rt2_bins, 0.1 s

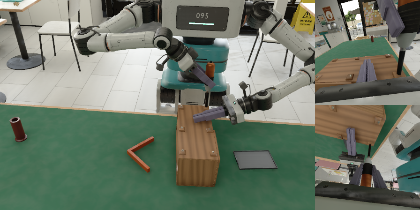R 309 46 266, -13 71 -69, -98 -17 0, 33. L 401 3 152, 16 -94 -29, -99 -17 -1, 2. Base. Camera 1275 -68 813, -82 -8 -57, -10 99 1

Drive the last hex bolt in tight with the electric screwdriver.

0 128 128 128 128 128 128 209 128 128 128 128 128 128 243 128 128 128
